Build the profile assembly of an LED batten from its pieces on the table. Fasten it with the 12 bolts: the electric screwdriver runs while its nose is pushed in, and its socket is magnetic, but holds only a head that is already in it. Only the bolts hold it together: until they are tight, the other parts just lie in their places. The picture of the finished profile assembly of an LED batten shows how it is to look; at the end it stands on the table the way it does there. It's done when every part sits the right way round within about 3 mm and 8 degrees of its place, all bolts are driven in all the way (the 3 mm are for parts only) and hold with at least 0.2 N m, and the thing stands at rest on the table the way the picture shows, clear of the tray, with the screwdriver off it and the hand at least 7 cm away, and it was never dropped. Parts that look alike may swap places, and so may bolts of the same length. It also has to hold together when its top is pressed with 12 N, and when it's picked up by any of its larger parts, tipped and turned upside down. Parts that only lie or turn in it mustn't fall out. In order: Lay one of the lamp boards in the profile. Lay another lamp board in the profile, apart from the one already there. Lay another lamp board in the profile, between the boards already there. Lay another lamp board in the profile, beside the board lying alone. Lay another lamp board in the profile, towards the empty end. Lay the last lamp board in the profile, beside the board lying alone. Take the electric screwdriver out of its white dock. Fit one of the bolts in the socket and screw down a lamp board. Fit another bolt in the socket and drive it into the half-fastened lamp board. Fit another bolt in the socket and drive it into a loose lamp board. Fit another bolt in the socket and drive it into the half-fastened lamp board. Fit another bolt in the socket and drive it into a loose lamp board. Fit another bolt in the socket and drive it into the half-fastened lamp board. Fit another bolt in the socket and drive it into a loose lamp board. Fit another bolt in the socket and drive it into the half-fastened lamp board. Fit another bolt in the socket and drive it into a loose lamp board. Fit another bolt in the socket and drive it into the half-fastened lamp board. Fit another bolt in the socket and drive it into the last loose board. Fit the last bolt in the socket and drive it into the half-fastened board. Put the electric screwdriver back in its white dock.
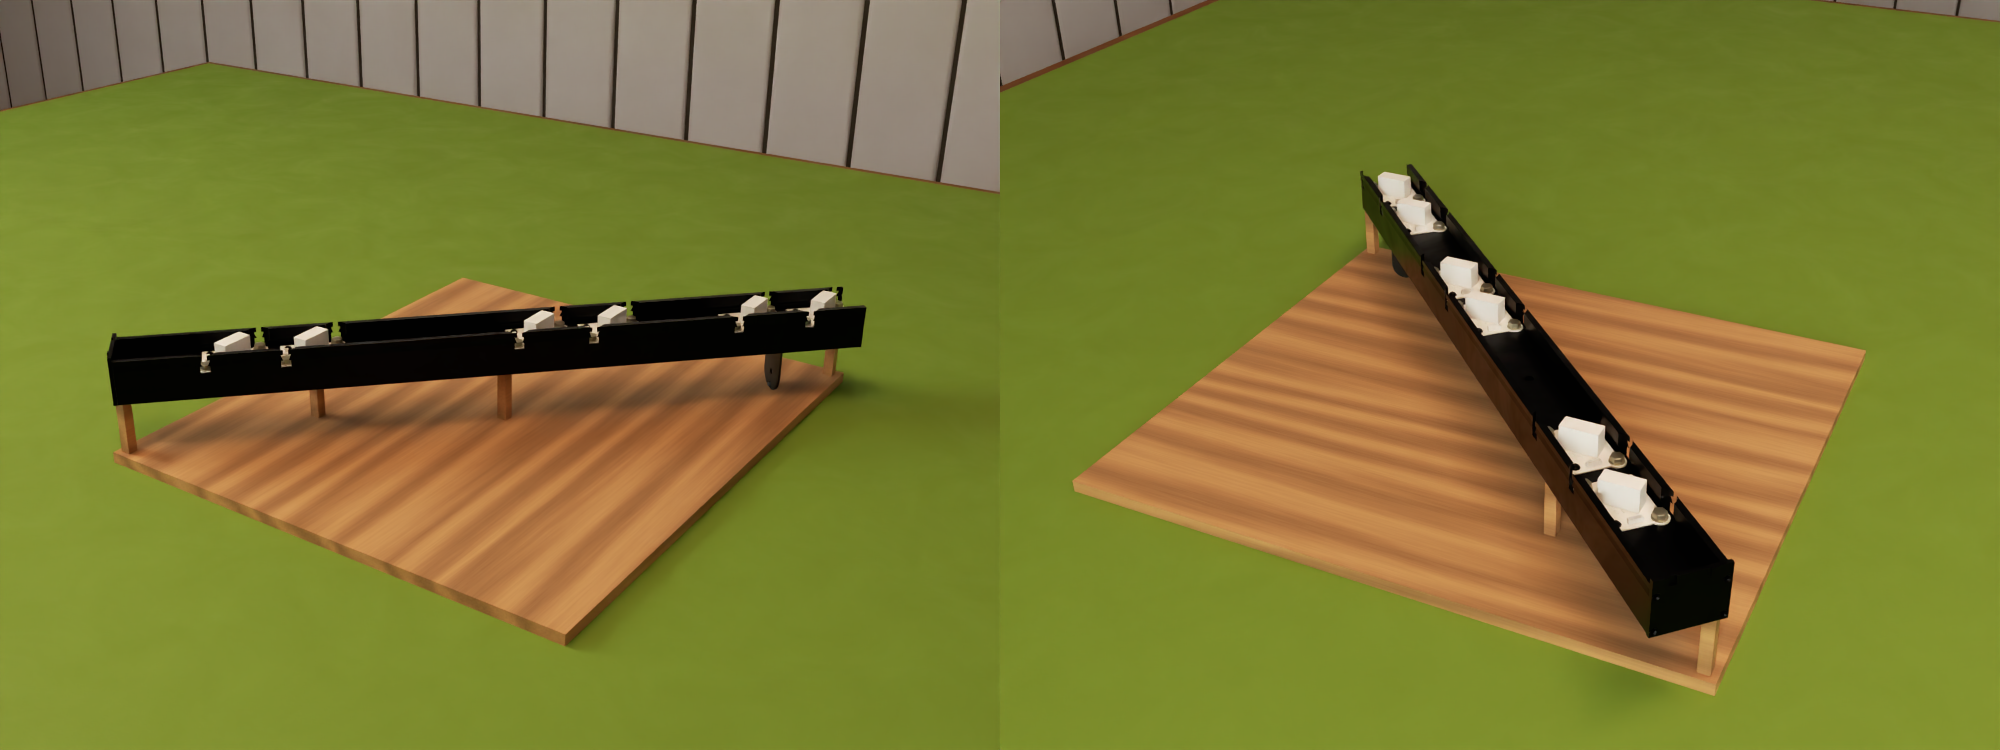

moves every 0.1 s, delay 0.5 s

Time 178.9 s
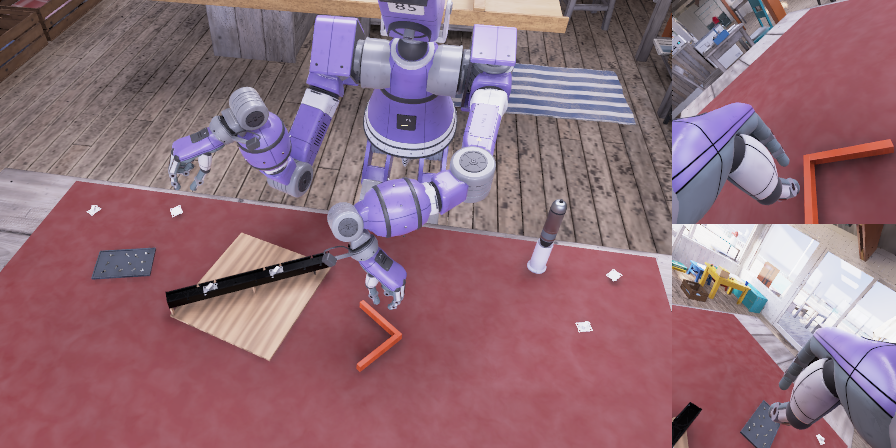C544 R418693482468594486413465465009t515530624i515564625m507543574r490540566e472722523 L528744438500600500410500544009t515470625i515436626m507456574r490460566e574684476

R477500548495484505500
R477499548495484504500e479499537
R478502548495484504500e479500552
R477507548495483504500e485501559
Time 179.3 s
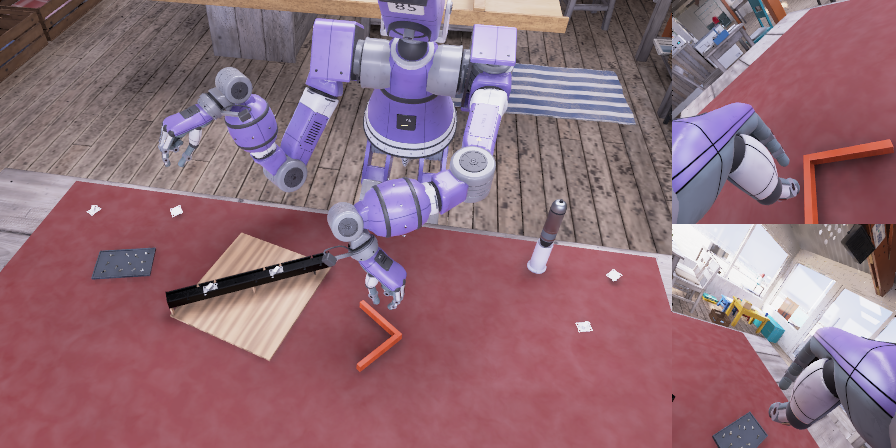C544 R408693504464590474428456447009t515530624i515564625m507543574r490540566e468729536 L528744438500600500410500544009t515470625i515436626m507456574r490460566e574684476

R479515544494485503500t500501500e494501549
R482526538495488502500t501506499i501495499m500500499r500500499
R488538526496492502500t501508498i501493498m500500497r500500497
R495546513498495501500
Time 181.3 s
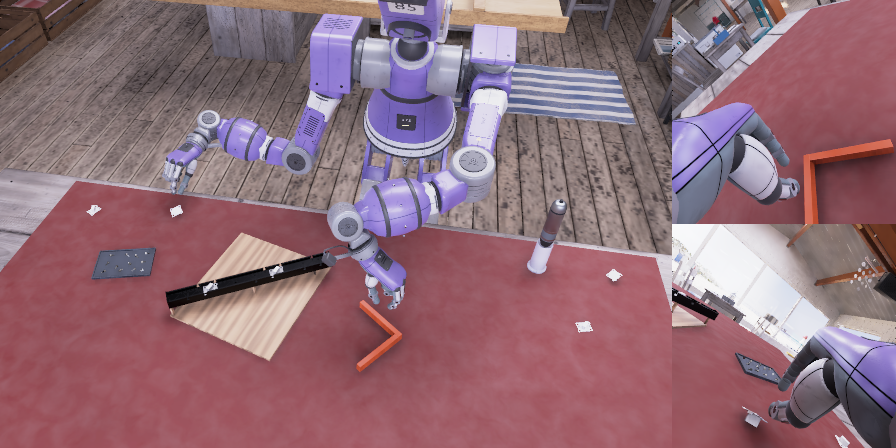C544 R389752544473579445465438429006t515531625i516562625m506543574r490540566e476741570 L528744438500600500410500544009t515470625i515436626m507456574r490460566e574684477

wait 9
R500504500
R502510499500501500500
R503516497500502500500
R503520496500502500500
R501517495500502500500
R498511493e501500492
R497506493
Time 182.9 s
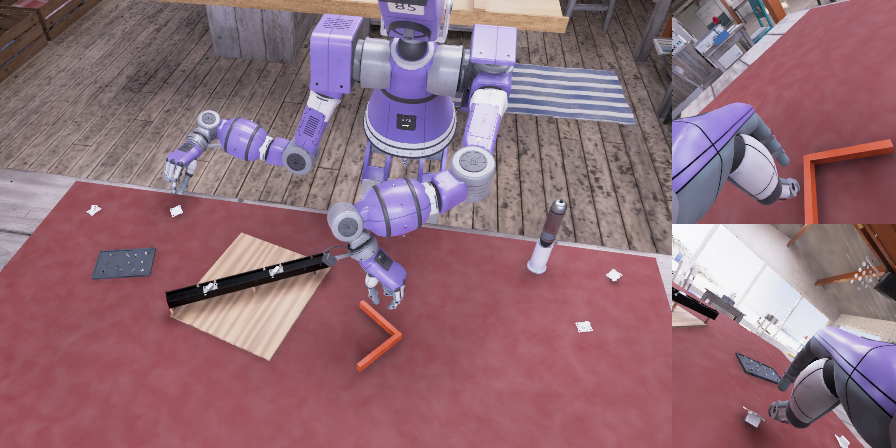C544 R389752544473579445466438429006t515531625i516562625m506543574r490540566e477741569 L528744438500600500410500544009t515470625i515436626m507456574r490460566e574684477

R497503495
hold
hold
R500500500t500502500
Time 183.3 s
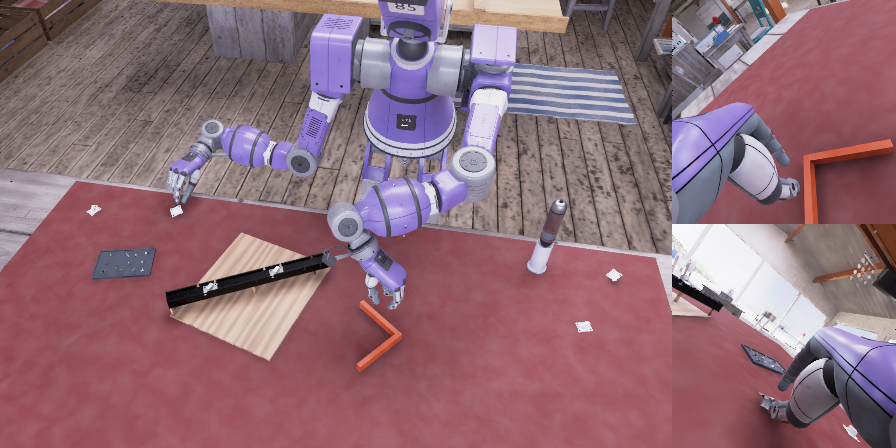C544 R390760542471579445463438430006t515531625i516562625m506543574r490540566e480742568 L528744438500600500410500544009t515470625i515436626m507456574r490460566e574684477

Rt500506500i500496500
hold
Rt499506500i500496500
Rt499505499i500496500
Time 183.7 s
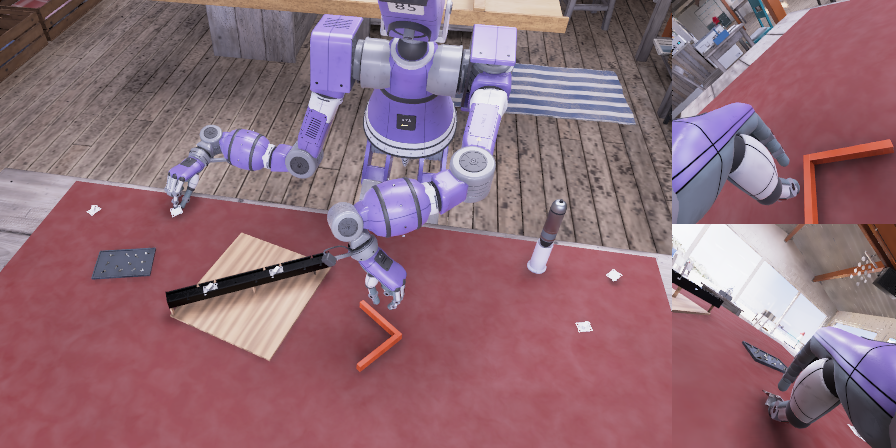C544 R389762540471579446463438430006t515531625i516562625m506543574r490540566e479741566 L528744438500600500410500544009t515470625i515436626m507456574r490460566e574684477

Rt500505499i501496500
Rt500505500i500495500
Ri500495500
Rt500500499i500498500
Rt501504497i501494497m500500498r500500498
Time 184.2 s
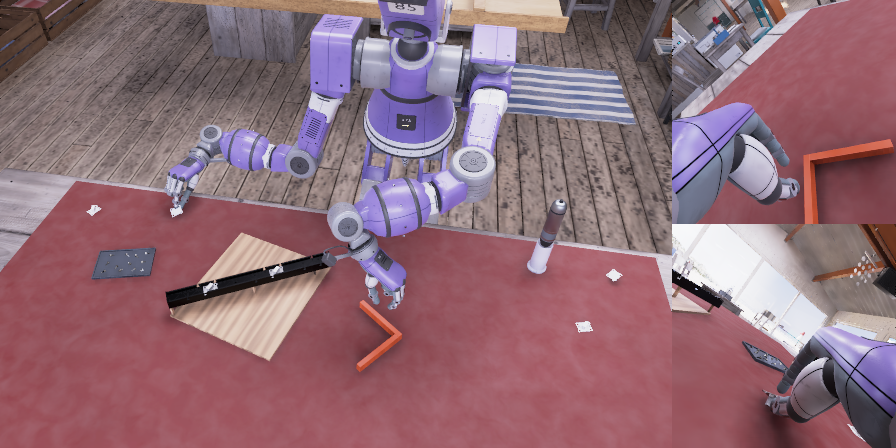C544 R389762540471579446463438430000t515537625i516558625m506543574r490540566e479741566 L528744438500600500410500544009t515470625i515436626m507456574r490460566e574684477

Ri501495497m500500497r500500497
Rt501510498i501496499m500500497
Rm500500497r500500497
R500499499502500499500t501508498i501494498m500500497r500500497
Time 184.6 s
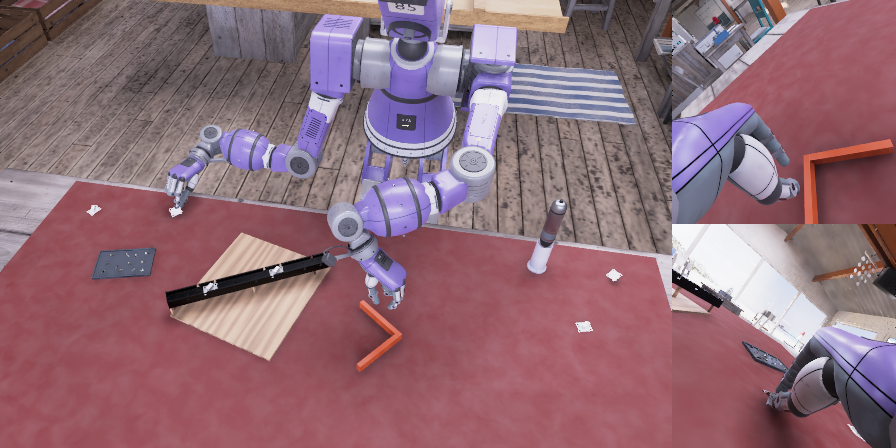C544 R389762540471579446463438430000t515541625i516555626m506543574r490540566e479741566 L528744438500600500410500544009t515470625i515436626m507456574r490460566e574684477

R499498498506499497500t501506498m500500497
R499496497510499495500m500500497r500501498
R499495497513499493500
R499494497515498493500m500501498r500501499
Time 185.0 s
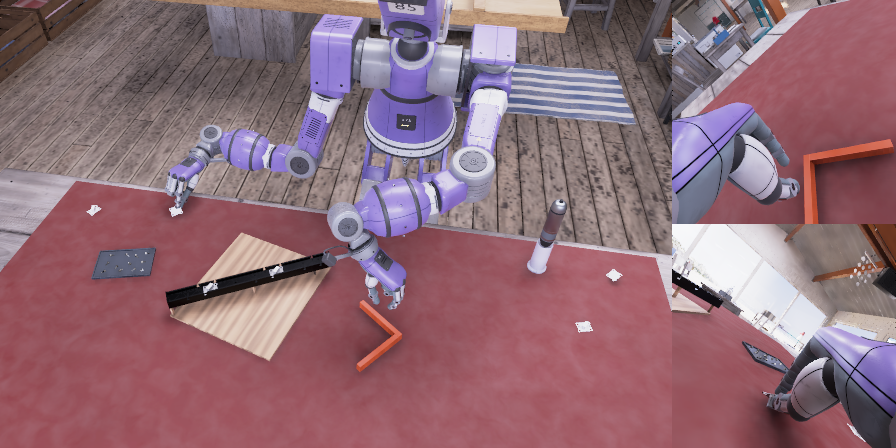C544 R389762540471579446463438430000t515541624i517553626m506543572r490540563e479741566 L528744438500600500410500544009t515470625i515436626m507456574r490460566e574684477

R498493497515498493500
R498494497516498492500e484494502
R498494497515499492500
R497493496516499493500
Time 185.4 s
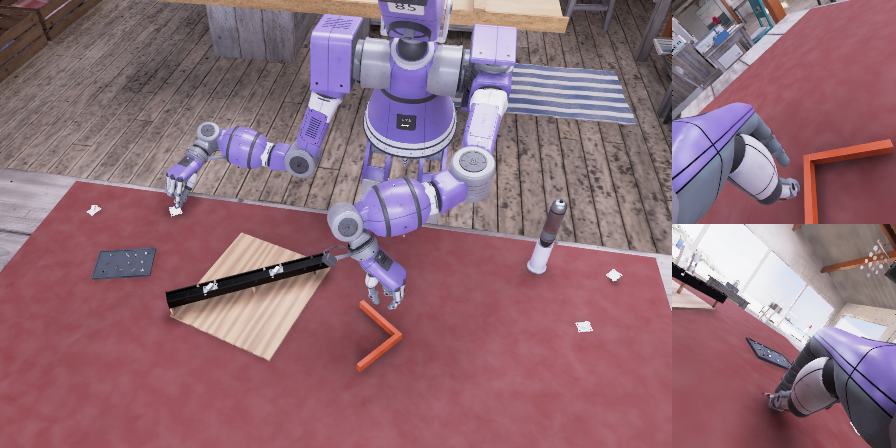C544 R389761540475584452461446425000t515542624i517553626m507543568r490541560e478741567 L528744438500600500410500544009t515470625i515436626m507456574r490460566e574684477

R498495496516498493500
R498496496515498493500
R498496496515499493500
R498498496516499493500
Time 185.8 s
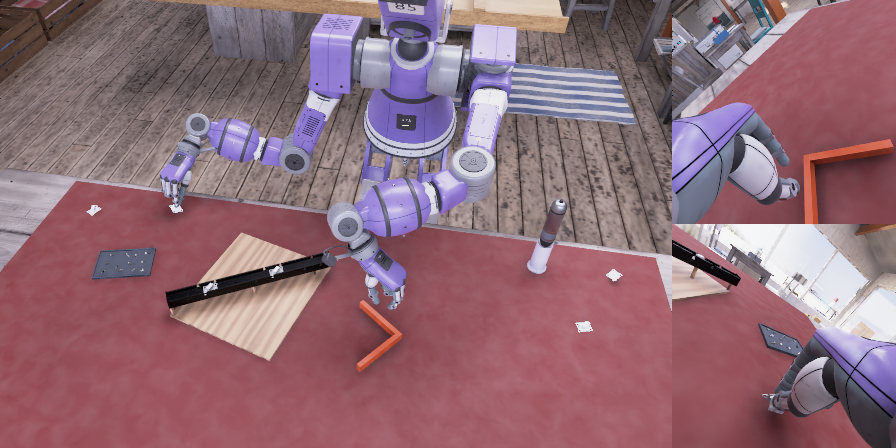C544 R389759539487595473459470414000t515542624i517553626m506544566r490542559e473739569 L528744438500600500410500544009t515470625i515436626m507456574r490460566e574684477

R498500496516498493500
R498502496515498493500
R498504496515499493500
R499505496515499494500
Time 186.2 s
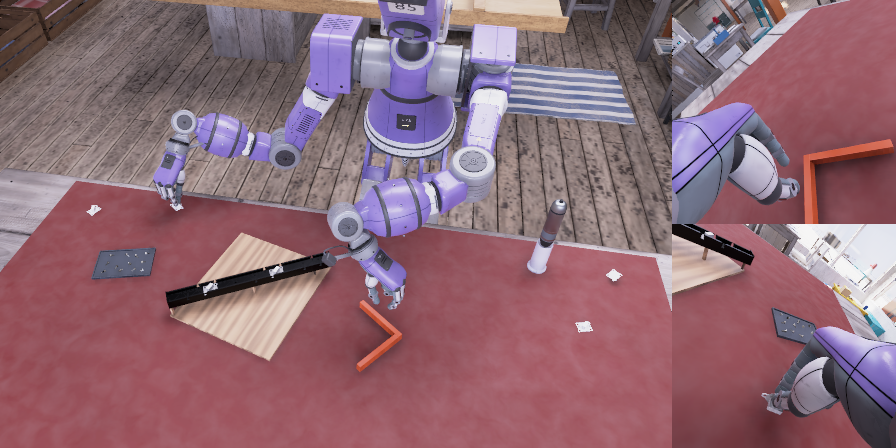C544 R389757538498600496459496409000t515542624i517553626m506544566r490542559e464735570 L528744438500600500410500544009t515470625i515436626m507456574r490460566e574684477

R499506496515498494500
R498506496516498494500
R498505496516498494500
R499504496513499495500
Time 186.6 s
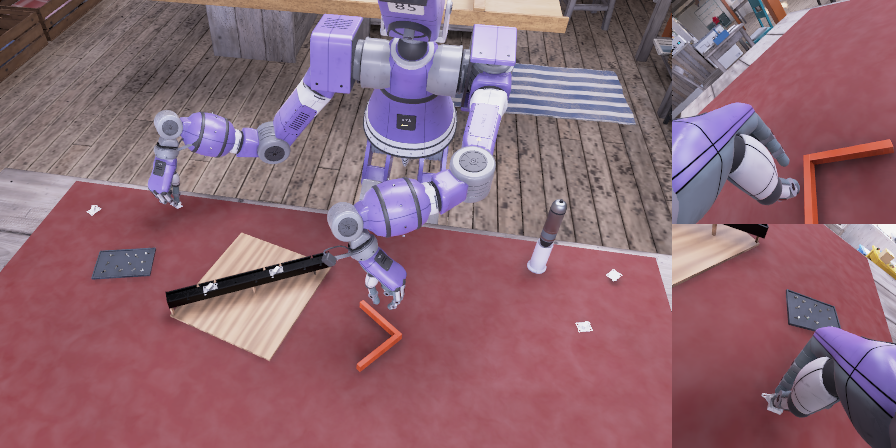C544 R388757538509597521462522410000t515542624i517553626m506544566r490542559e456730570 L528744438500600500410500544009t515470625i515436626m507456574r490460566e574684477

R499503497510499496500t501505498i501494498
R499502498506499498500t500502499i500497499
Rt500499500i500501500
Rt500499500
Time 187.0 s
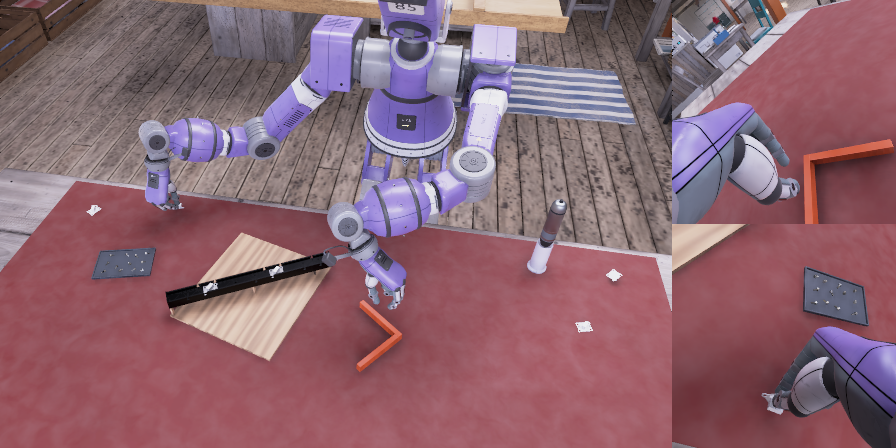C544 R388759537518588544467547418000t515542624i517553626m506544566r490542559e448724566 L528744438500600500410500544009t515470625i515436626m507456574r490460566e574684477

Rt500499500i500502500
Rt500498500i500502500
Rt500496500i499504500
Rt500494500i499506500m500500502r500499503
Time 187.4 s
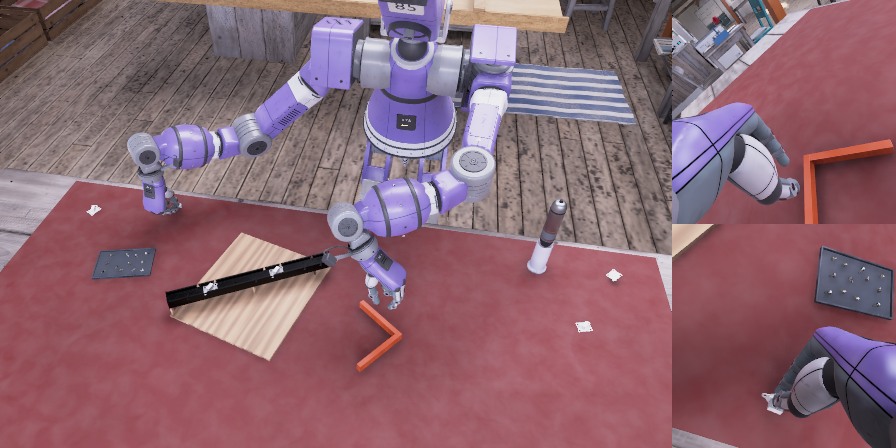C544 R387760536522579558472562427000t515542624i517553626m506544566r490542559e444719562 L528744438500600500410500544009t515470625i515436626m507456574r490460566e574684477

Rm500501504r500499505
Ri500503500m500499506r500499505
Rr500500504
R498499495m500499504r500500502
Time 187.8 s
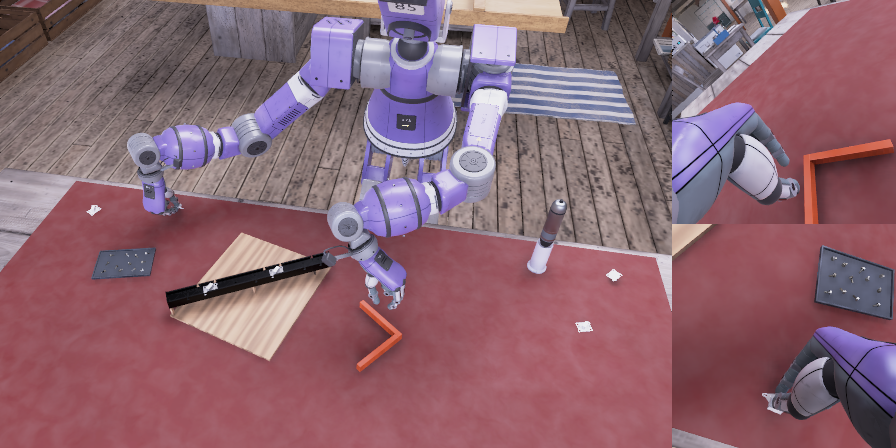C544 R387760536522579558472562426000t515540624i516555626m506544566r490542559e444719562 L528744438500600500410500544009t515470625i515436626m507456574r490460566e574684477

R495497487499500500500t501498500
R494496488494501502500t500496500i499503499
R496495495488501504500t500496500e507509503
R499495503485500506500i499503500
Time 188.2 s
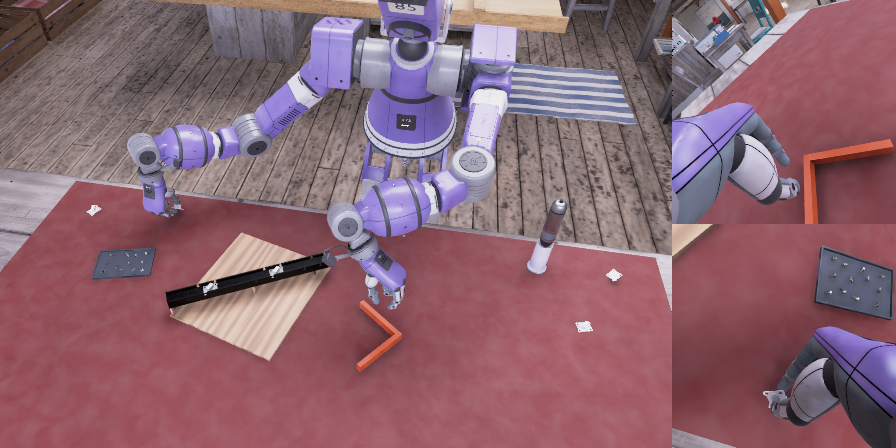C544 R387760536522579557472561426003t515534624i516560626m507545570r490541564e444719562 L528744438500600500410500544009t515470625i515436626m507456574r490460566e574684477

R500495508483500507500
R500496510483500506500
R501496510483501506500
R501496510484501507500
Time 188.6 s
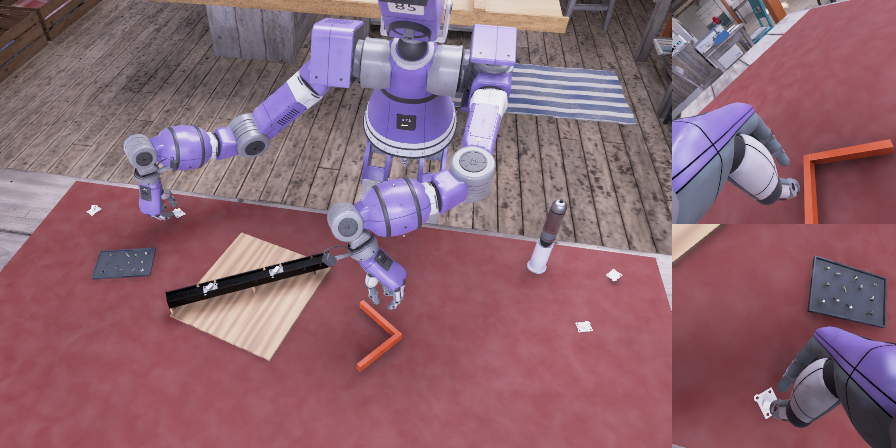C544 R386759532521581554471558424005t515533624i516561625m507544574r490541566e443717560 L528744438500600500410500544009t515470625i515436626m507456574r490460566e574684477

R500497511484500507500
R500497510485500506500
R500498508487501505500
R500499505491501503500
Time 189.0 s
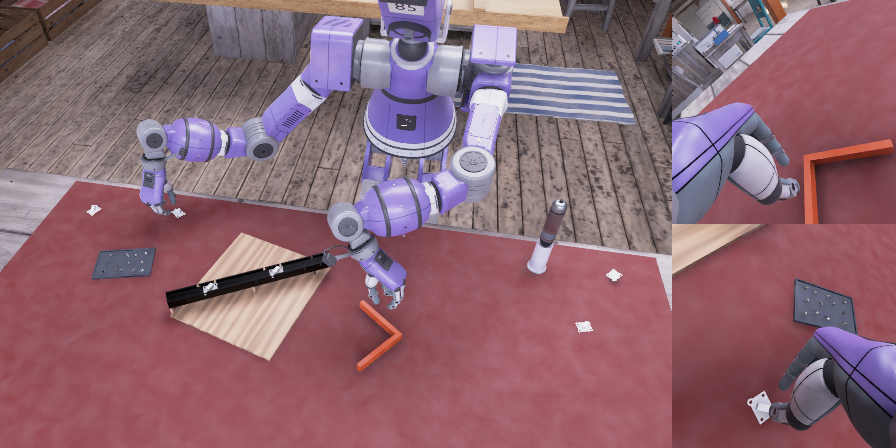C544 R385757534513594532466534412008t515530624i515564625m507544574r490541566e449725566 L528744438500600500410500544009t515470625i515436626m507456574r490460566e574684476

hold
hold
hold
hold
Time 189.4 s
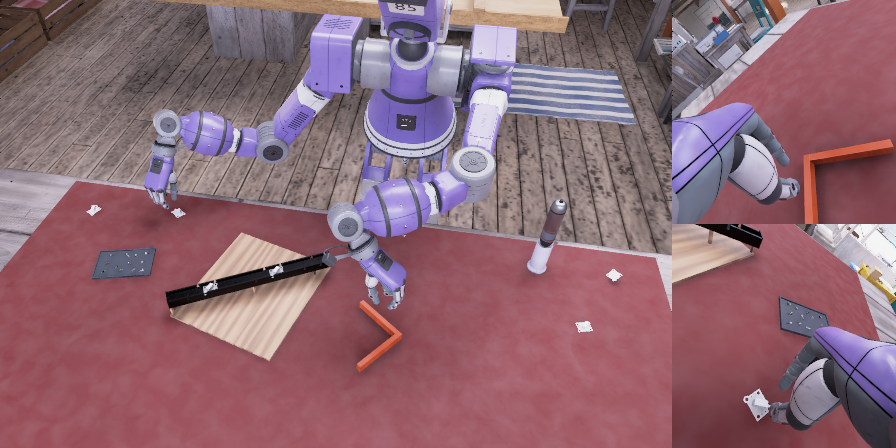C544 R385756537502600508463508407009t515530624i515564625m507544574r490541566e457731570 L528744438500600500410500544009t515470625i515436626m507456574r490460566e574684476

hold
hold
hold
hold
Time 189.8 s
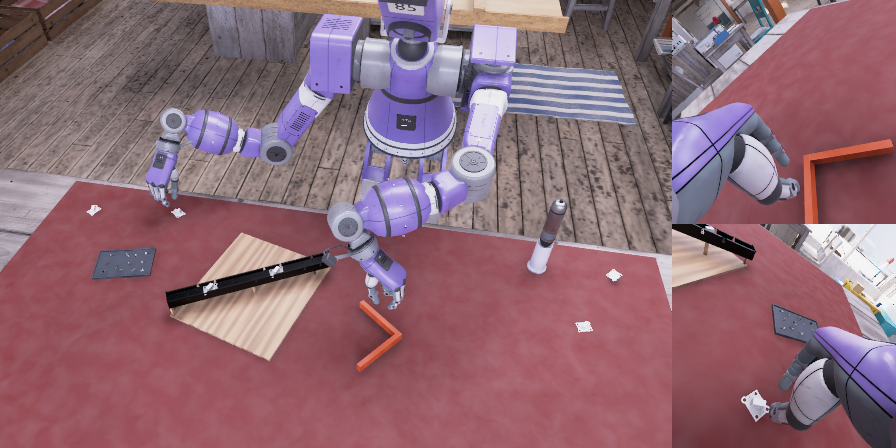C544 R385756538500600499462499407009t515530624i515564625m507544574r490541566e459732571 L528744438500600500410500544009t515470625i515436626m507456574r490460566e574684476

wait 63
R501500500500498500500
R502501500500496500500
R502504499500492500500
R504506498500487500500
R505508499500485500500
R504511499500484500500e495496501
R503512499500487500500
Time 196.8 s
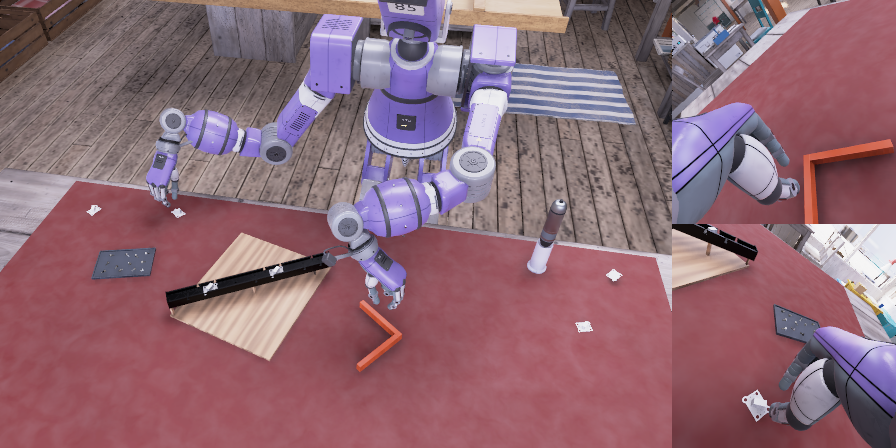C544 R385756538500600500464500407009t515530624i515564625m507544574r490541566e459732571 L528744438500600500410500544009t515470625i515436626m507456574r490460566e574684476

R501512499
R501510500500498500500
R501507500
R500505500
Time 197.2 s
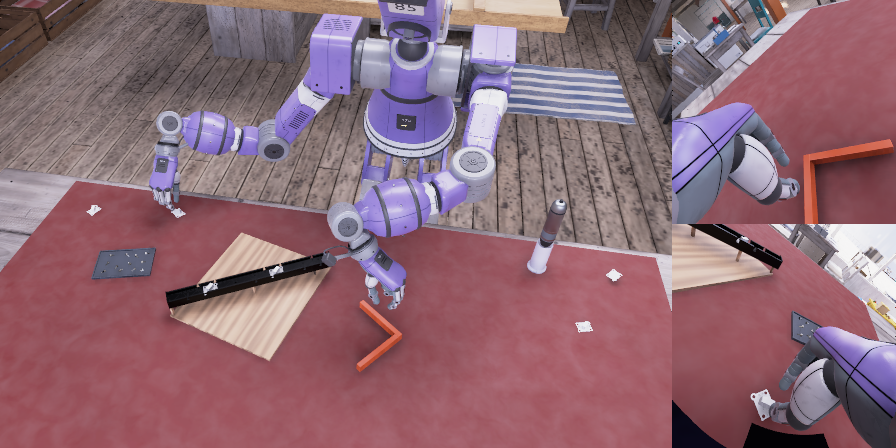C544 R387759538500600500483500401009t515530624i515564625m507544574r490541566e457731573 L528744438500600500410500544009t515470625i515436626m507456574r490460566e574684476

hold
hold
Rt500502500i500498500
Rt500504500i500495500
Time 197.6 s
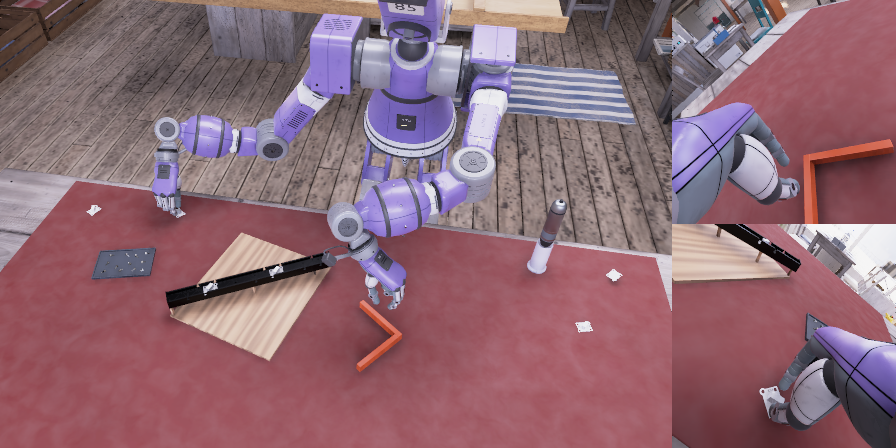C544 R387764537500600500492500400009t515530624i515564625m507544574r490541566e456730573 L528744438500600500410500544009t515470625i515436626m507456574r490460566e574684476

Rt500504500
Rt500504500i501495500
Rt500504500i501495500
Ri501495500
Rt500504500i500494500
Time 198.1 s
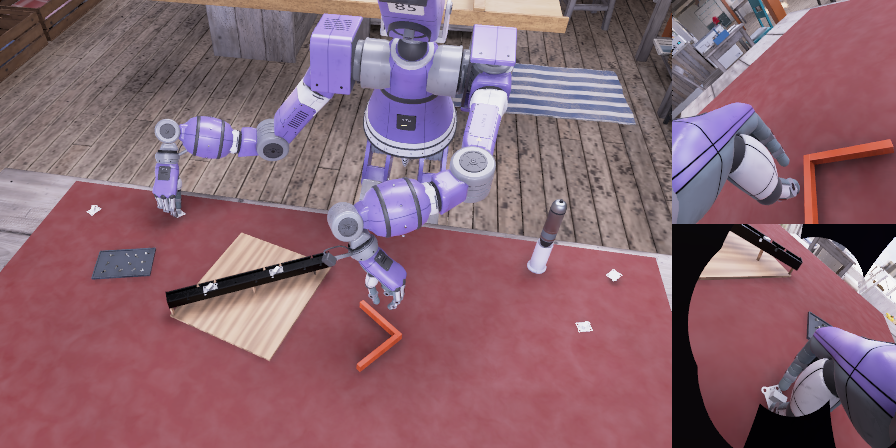C544 R387765537500600500492500400007t515531624i515563625m507544574r490541566e456730573 L528744438500600500410500544009t515470625i515436626m507456574r490460566e574684476

Rt500502499i500496498
Rt501506498i501492497m500500498r500500498
Rm500500497r500500497
Rt501509498i501493498m500500497
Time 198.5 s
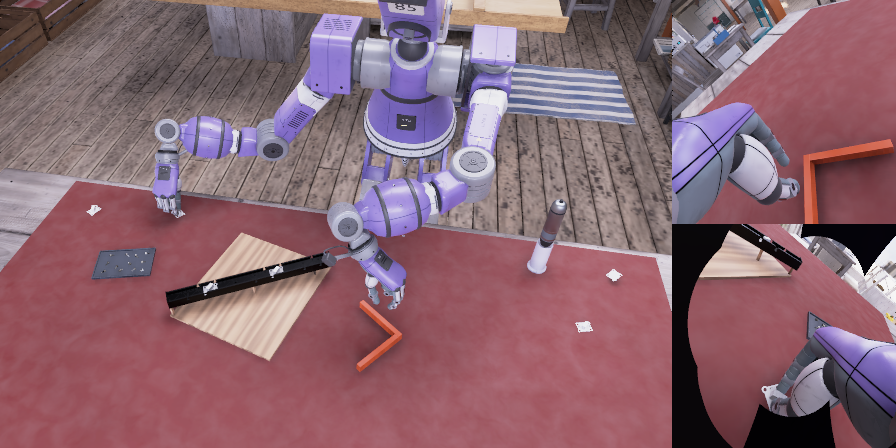C544 R387764537500600500492500400000t515536624i516557626m507544574r490541566e456730573 L528744438500600500410500544009t515470625i515436626m507456574r490460566e574684476

Rt501508498m500500497r500500497
Rm500500497r500500497
Rm500500497
Rm500500497r500501497
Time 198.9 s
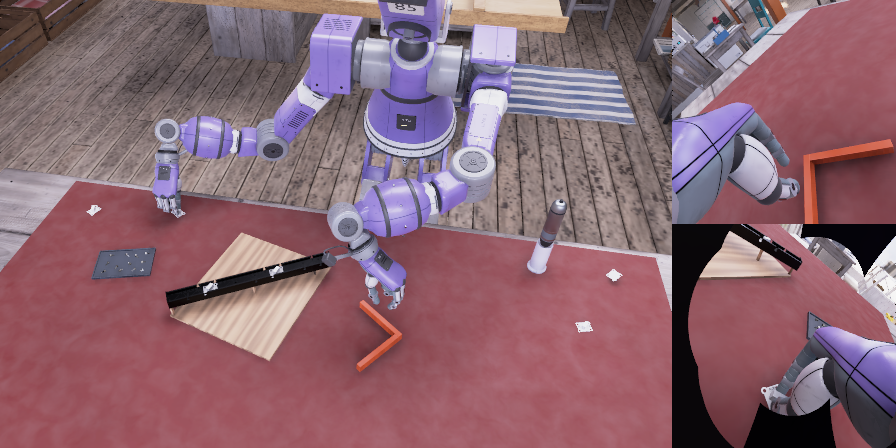C544 R387764537500600500492500400000t515536624i516555626m507544573r490541564e456730573 L528744438500600500410500544009t515470625i515436626m507456574r490460566e574684476

Rm500500497
Rm500500497r500501498
Rm500501498r500501499
hold
hold
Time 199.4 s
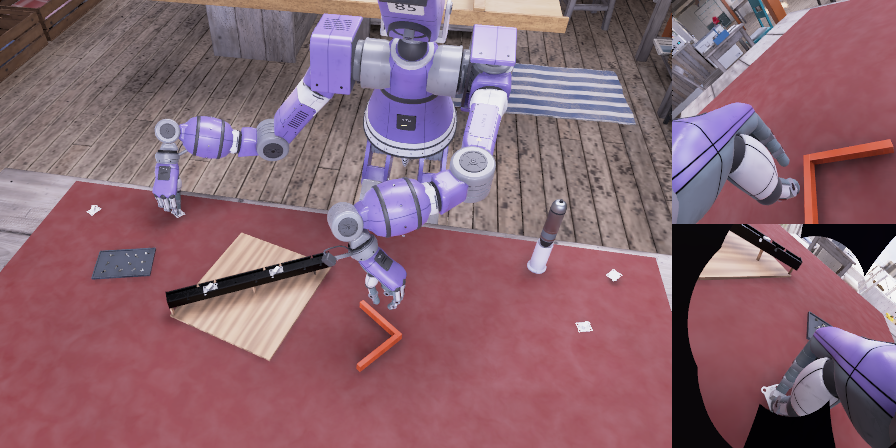C544 R387764537500600500492500400000t515537624i516555626m507544568r490541560e456730573 L528744438500600500410500544009t515470625i515436626m507456574r490460566e574684476

hold
Ri502492497
hold
Ri501492497
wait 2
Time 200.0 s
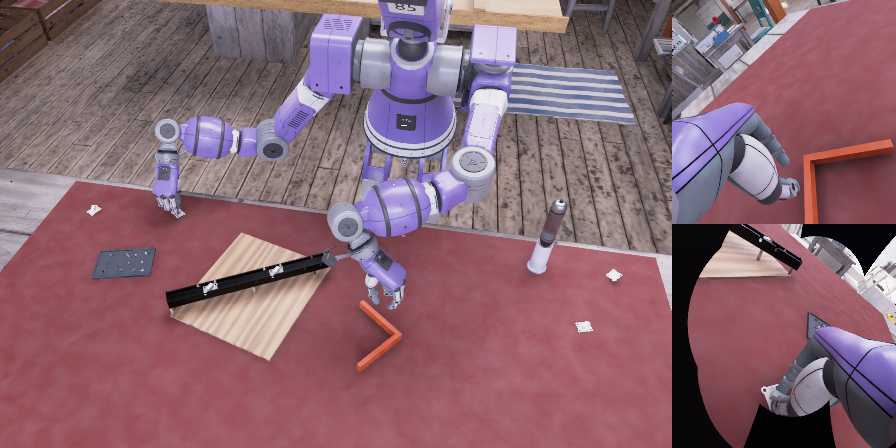C544 R387764537500600500492500400000t515537624i516555626m507545565r490542558e456730573 L528744438500600500410500544009t515470625i515436626m507456574r490460566e574684476

hold
hold
hold
hold
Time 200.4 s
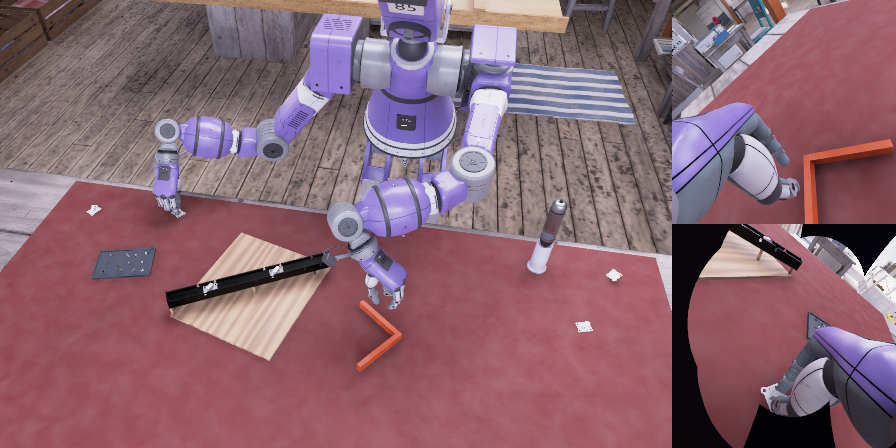C544 R387764537500600500492500400000t515537624i516555626m507545565r490542558e456730573 L528744438500600500410500544009t515470625i515436626m507456574r490460566e574684476

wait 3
R500498500 L505499501500502500500
R500496500 L512498502500506500500e518491494
R501492500500501500500 L524496502500511500500
R501487501500502500500 L537494504500517500500e552480488
R501479501500507500500 L547493506500520500500e562475491
R501469500500513500500 L551491508501522500500
R504466494500518500500 L551491507501523500500
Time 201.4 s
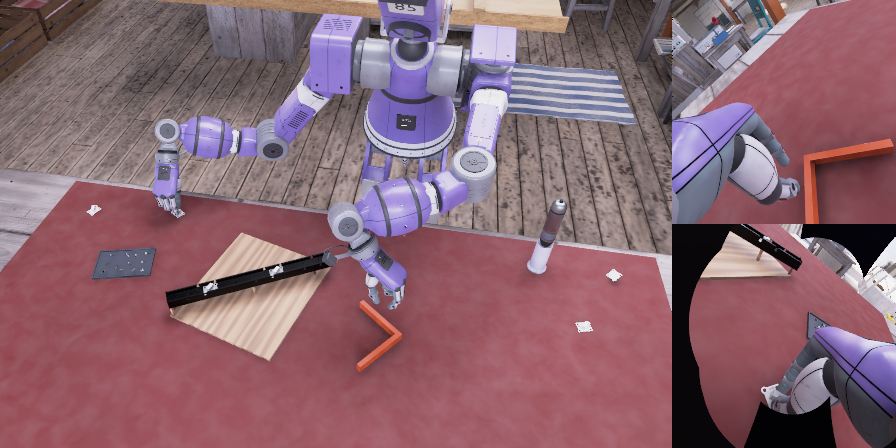C544 R387764537500600500492500400000t515537624i516555626m507545565r490542558e456730573 L529744438500600500411500545009t515470625i515436626m507456574r490460566e575684476

R509468485500521500500 L550492506501522500500e565484513
R514474473500523500500 L550492507501522500500
R519483462500525500500 L551493507501523500500
R523491457500525500500e525511466 L550494507500523500500
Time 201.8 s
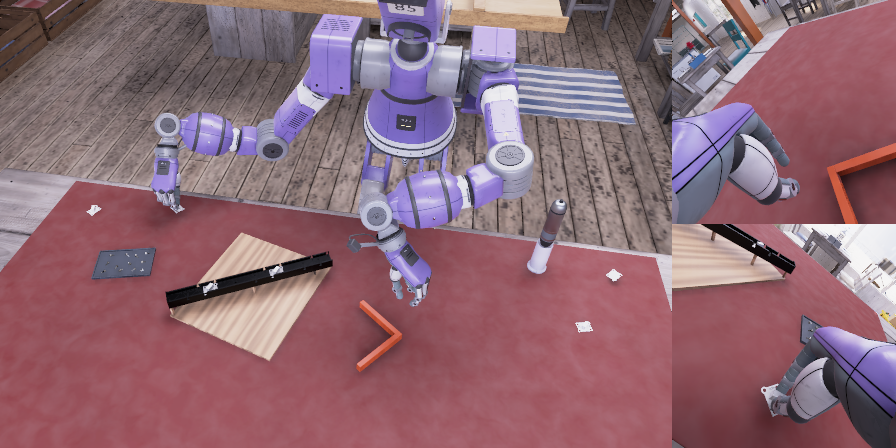C544 R387758538500600500487500401000t515537624i516555626m507545565r490542558e456730573 L544742440500600499423501564009t515470625i515436626m507456574r490460566e596676472

R525493453500525500500 L551493506500523500500
R525494453500525500500 L549493506500522500500
R525494454500524500500e521502473 L545492506500521500500
R527494454500525500500e512501484 L538493505500517500500
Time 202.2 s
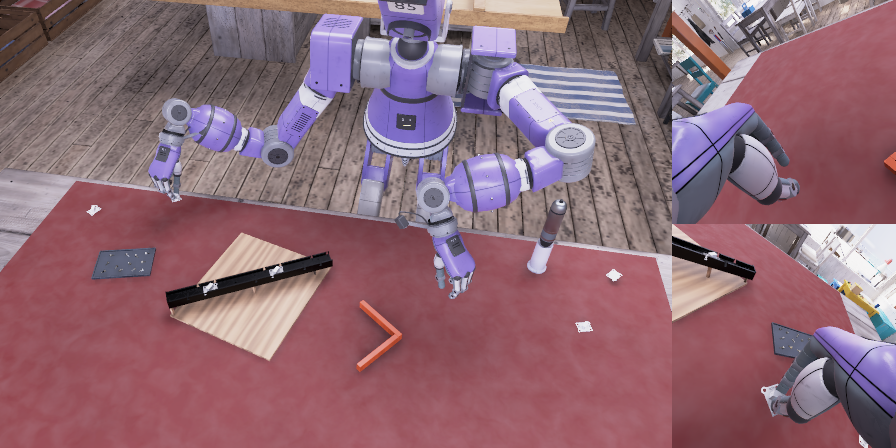C544 R391745531499600500457500410000t515537624i516555626m507545565r490542558e461733567 L566738443500600500450500587009t515470625i515436626m507456574r490460566e626669477

R528495456500526500500e504499490 L526496503500511500500
R532498459500526500500e508497483 L514498501500506500500
R536501462500526500500
R541503464500526500500
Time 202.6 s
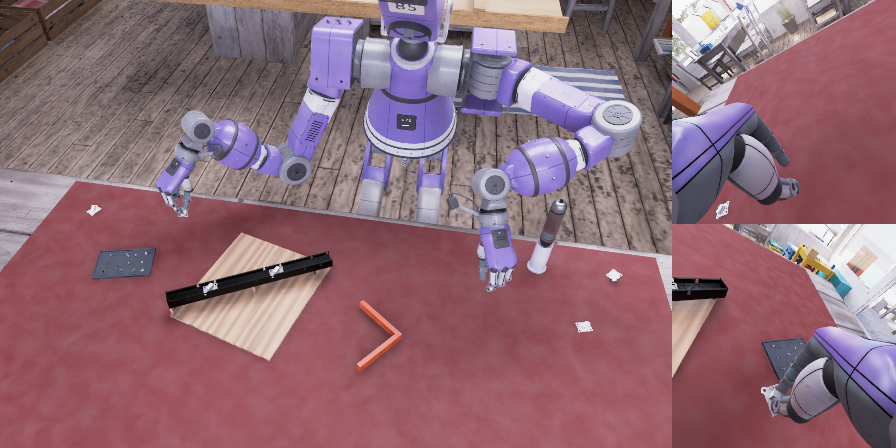C544 R402741511500600500426500432000t515537624i516555626m507545565r490542558e472737552 L588735446500600500483500598009t515470625i515436626m507456574r490460566e653667496

R544504467500527500500
R545504472500527500500
R546505477500525500500e523491479 L500500500
R547508480500524500500e516492485
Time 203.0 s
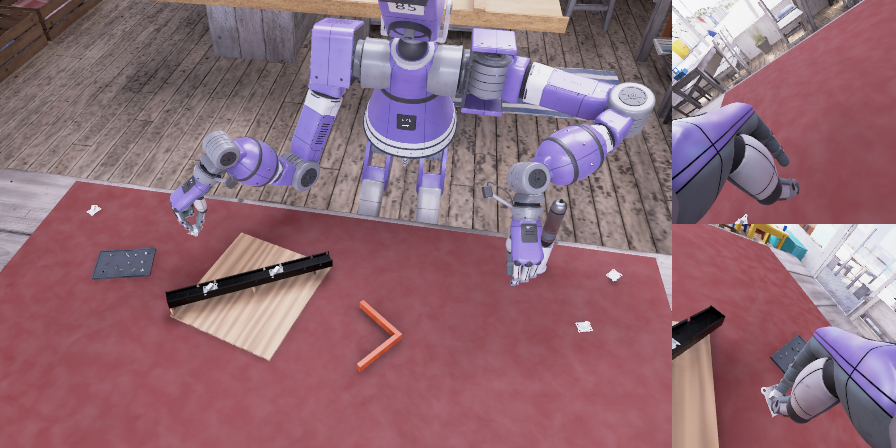C544 R415739492500600500406500465000t515537624i516555626m507545565r490542558e477736545 L600733447500600499502501600009t515470625i515436626m507456574r490460566e664667511

R545510484500523500500e528491482 L500500500
R536508489500518500500e535490483
R525505493500512499500
R513504497500507499500e515494493
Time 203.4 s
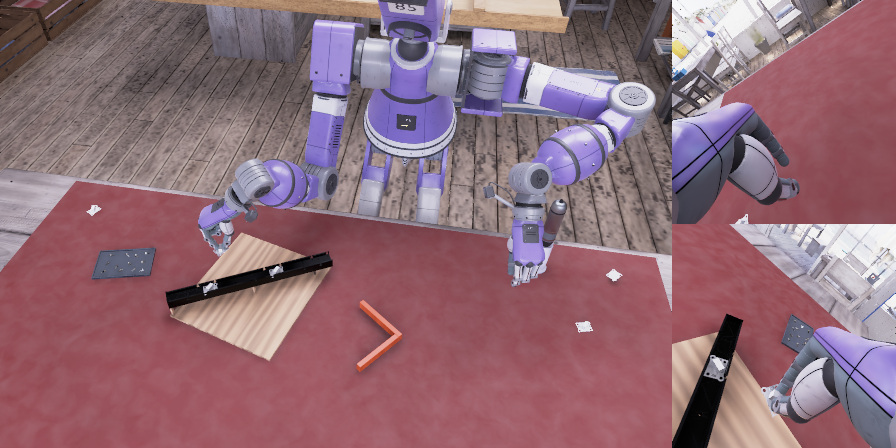C544 R434741478500600500400500505000t515537624i516555626m507545565r490542558e491733530 L600733447500600500502500600009t515470625i515436626m507456574r490460566e664667511

R504502499
hold
hold
hold
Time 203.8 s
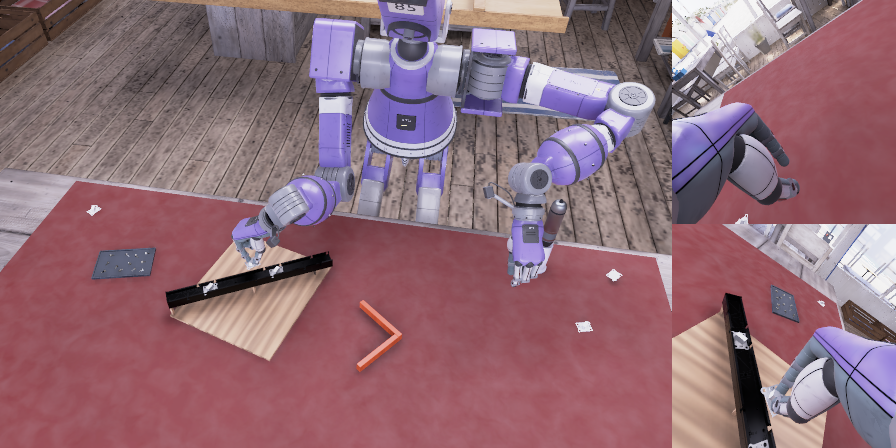C544 R453744470499600500407499538000t515537624i516555626m507545565r490542558e503730523 L600733447500600500502500600009t515470625i515436626m507456574r490460566e664667511

hold
hold
hold
hold
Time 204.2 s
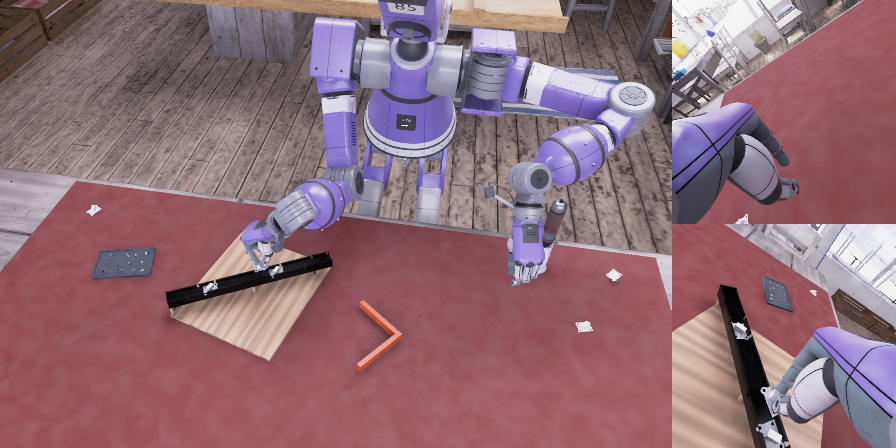C544 R456745469500600500410500543000t515537624i516555626m507545565r490542558e506728521 L600733447500600500502500600009t515470625i515436626m507456574r490460566e664667511

hold
hold
Ri501493498
hold
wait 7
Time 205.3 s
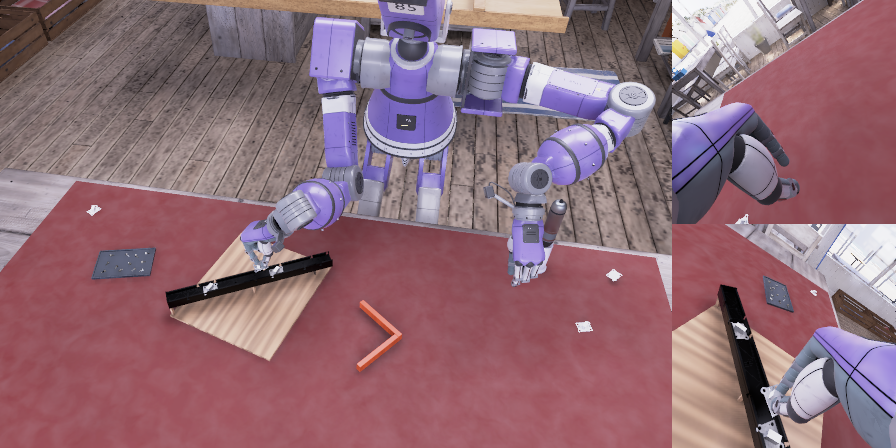C544 R456745469500600500410500543000t515537624i516555626m507545565r490542558e506728521 L600733447500600500502500600009t515470625i515436626m507456574r490460566e664667511

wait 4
R500501499502501501500
R500502497505502502500
R499504496507502503500e501493491
R499505495509503504500
R500505495509503504500e501490489
R500503496507502503500
R500503497504502502500
R500505498
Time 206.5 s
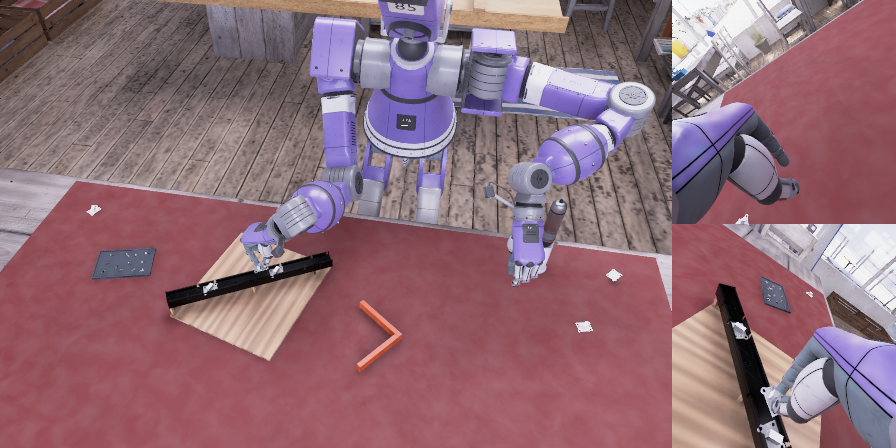C544 R456746469498600505411496545000t515537624i516555626m507545565r490542558e506727520 L600733447500600500502500600009t515470625i515436626m507456574r490460566e664667511

R500506499
R500505500i501492497
R500504500
R500503499498500499500e497502503
